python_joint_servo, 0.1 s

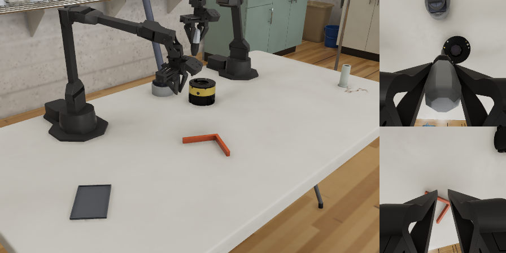R joints 35 -1 102 11 73 27, 343 -225 172, -2 22 -98, -9 97 22, 16. L joints 74 22 50 3 105 -113, 178 23 274, -3 -6 -100, 13 99 -7, 33. Camera 1310 -1138 703, -63 63 -45, 70 71 2
right.servo_j([0.610, -0.011, 1.775, 0.200, 1.274, 0.468])
right.gripper.move(0.016)
left.servo_j([1.291, 0.379, 0.878, 0.049, 1.831, -1.972])
left.gripper.move(0.033)

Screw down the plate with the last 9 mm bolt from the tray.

right.servo_j([0.582, -0.064, 1.801, 0.103, 1.353, 0.225])
left.servo_j([1.344, 0.389, 0.866, 0.009, 1.864, -2.009])
left.gripper.move(0.029)
